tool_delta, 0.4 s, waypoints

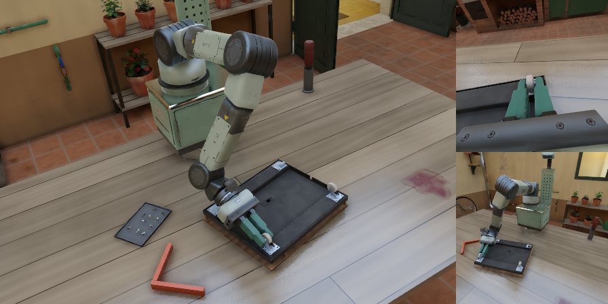R 18 804 746, 61 42 -67, -74 1 -67, 15. Camera 869, -5 58 81, 100 9 0

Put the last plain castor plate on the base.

R497500501500500500485
